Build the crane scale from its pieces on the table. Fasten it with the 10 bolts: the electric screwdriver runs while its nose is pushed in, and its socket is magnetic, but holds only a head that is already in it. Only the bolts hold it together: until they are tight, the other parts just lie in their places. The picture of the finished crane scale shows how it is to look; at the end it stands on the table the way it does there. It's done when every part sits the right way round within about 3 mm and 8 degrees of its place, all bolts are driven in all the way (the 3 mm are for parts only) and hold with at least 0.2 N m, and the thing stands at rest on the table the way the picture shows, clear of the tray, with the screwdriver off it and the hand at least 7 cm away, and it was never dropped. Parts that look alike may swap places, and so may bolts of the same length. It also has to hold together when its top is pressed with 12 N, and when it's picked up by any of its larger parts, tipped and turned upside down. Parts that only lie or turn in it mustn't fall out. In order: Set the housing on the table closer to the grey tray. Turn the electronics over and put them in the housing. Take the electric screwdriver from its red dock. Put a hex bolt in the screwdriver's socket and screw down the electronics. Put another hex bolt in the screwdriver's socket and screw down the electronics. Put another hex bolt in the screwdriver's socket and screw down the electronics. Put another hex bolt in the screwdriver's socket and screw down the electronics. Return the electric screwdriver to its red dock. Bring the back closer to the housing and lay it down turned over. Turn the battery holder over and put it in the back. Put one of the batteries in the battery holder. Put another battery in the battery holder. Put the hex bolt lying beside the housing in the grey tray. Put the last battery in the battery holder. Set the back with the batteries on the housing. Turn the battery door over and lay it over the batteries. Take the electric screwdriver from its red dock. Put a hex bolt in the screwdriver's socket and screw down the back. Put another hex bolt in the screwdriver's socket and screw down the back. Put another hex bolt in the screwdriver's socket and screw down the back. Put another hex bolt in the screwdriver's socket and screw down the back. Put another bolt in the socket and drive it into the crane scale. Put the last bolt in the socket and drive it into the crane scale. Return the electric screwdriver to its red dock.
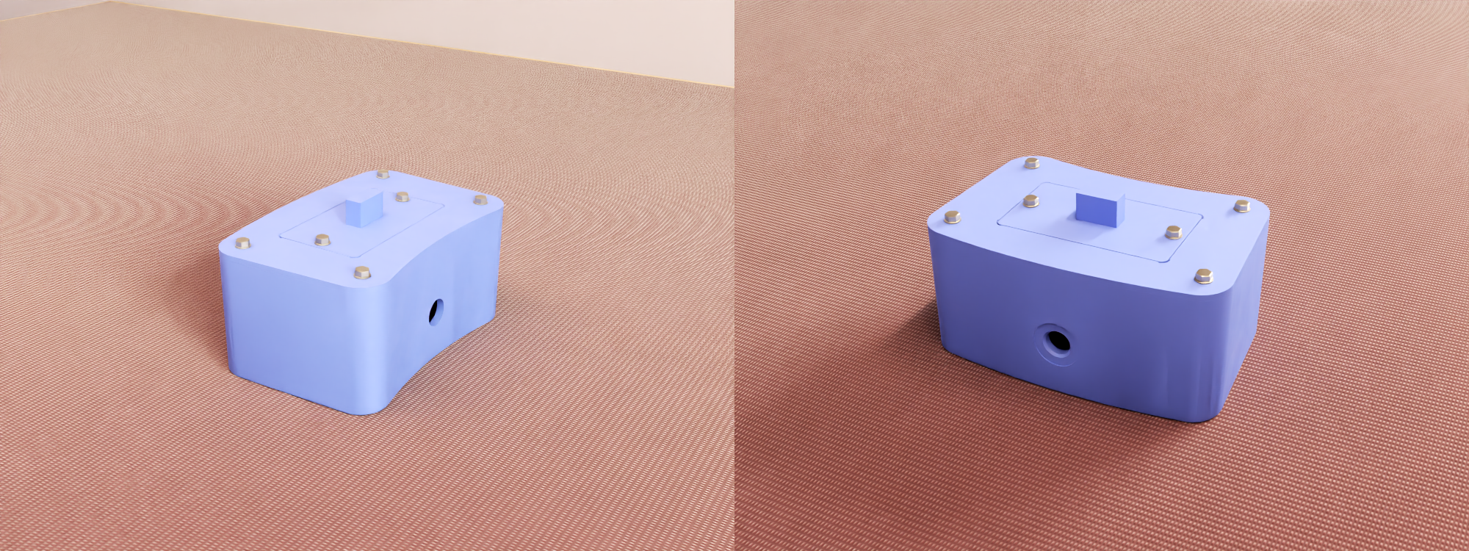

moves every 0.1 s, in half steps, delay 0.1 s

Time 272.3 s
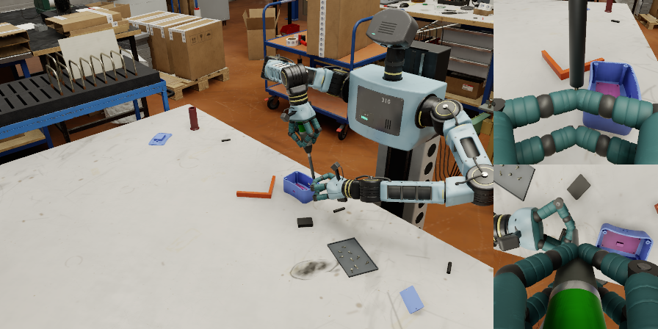C531 R536668562514598483428522566000t520495626i519509629m481512630r481487630e515632644 L541708557429531564567499574000t519504608i519496608m481495609r481505609e653677501

hold
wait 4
R500498502
hold
R500498500495480503500
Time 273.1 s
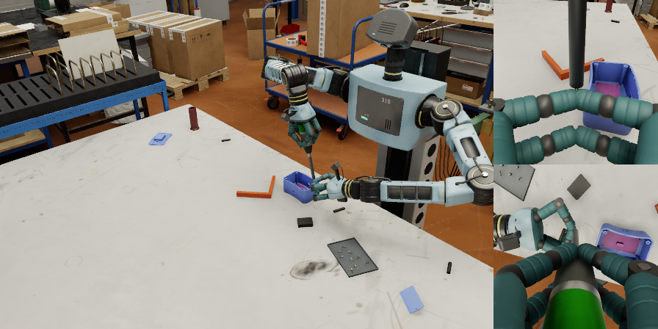C531 R536668562514598483428522566000t520495626i519509629m481512630r481487630e516632644 L541708557429531564567499574000t519504608i519496608m481495609r481505609e653677501

R502500500493456507500
R506500503488434510500
R507498505486424511500
R505498507485422513500
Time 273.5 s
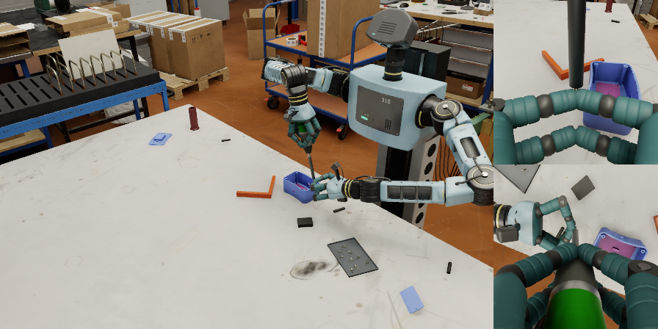C531 R536668562515597483417521551000t520495626i519509629m481512630r481487630e515633643 L541708557429531564567499574000t519504608i519496608m481495609r481505609e653677501

R503498507485420513500 Lt500495497i500507495m500508494r500492494
R499500506486420511500 Lt500495496m500509493r500491493
R497500506486420511500e496512499 Lt500496497i500505496m500507495r500493495
R497498504486420511500 Lt500497498i500504497m500505496r500495496
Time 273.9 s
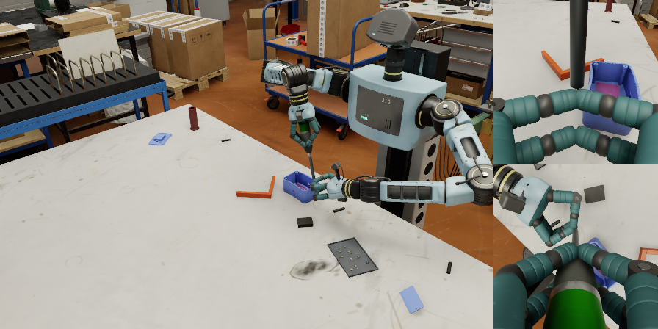C531 R536668563515597481402517508000t520495626i519509629m481512630r481487630e514636644 L541708557429531564567499574000t519505609i519496608m481495609r481505609e653677501

R498498502488422512500 Lt500498498i500503498m500504497r500496497
R500498500495460507500 Lt500497498m500505496r500495496
R504498501502508498500 Li500504497m500506496r500494496
R504498501510550492500m500468478
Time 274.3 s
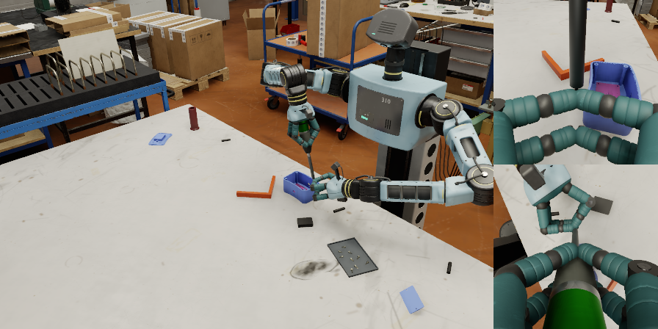C531 R535668563517597481406510468000t520495626i519509628m481512630r481487630e514637643 L541708557429531564567499574000t519505609i519496608m481494609r481506609e653677501

R504498501512570488500 Lt500496497i500505496m500507495r500493495
R502498502514578489500 Li500506496
R502498502514580489500e506482503 Lt500495496i500506495m500508494r500492494
R502498502514582489500 Li500507495
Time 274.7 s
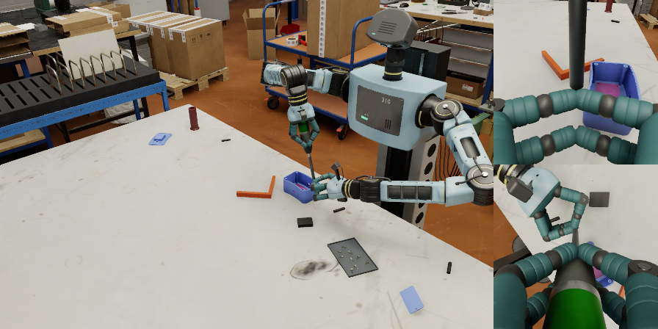C531 R536668563516597481401516499000t520495626i519509629m481512630r481487630e514636643 L541708557429531564567499574000t519505609i519496608m481494609r481506609e653677501

R502498502514580489500 Li500508494m500509493r500491493
R502498502514580489500 Lt500494496
R502498502512578488500
R502498502510560490500
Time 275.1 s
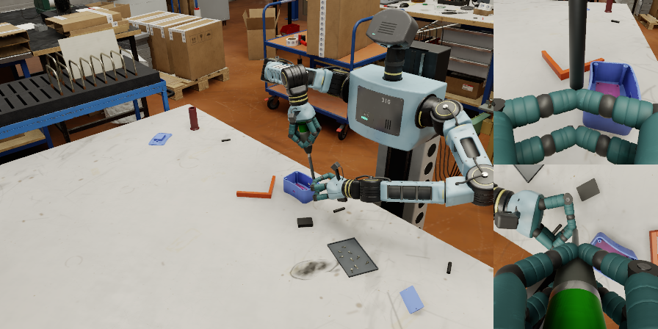C531 R536668563514597483412521543000t520495626i519509629m481512630r481487630e515633644 L541708557429531564567499574000t519505609i519496608m481495609r481505609e653677501

Li500508493
hold
R502498502500504500500
R502498502500502500500
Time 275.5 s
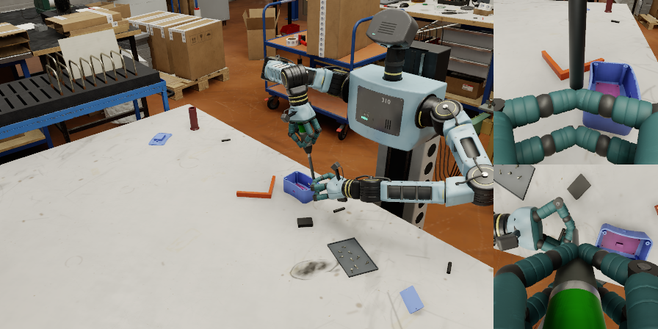C531 R536668562514598483428522565000t520495626i519509629m481512630r481487630e515633644 L541708557429531564567499574000t519505609i519495609m481495609r481505609e653677501

hold
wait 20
R504500503
hold
hold
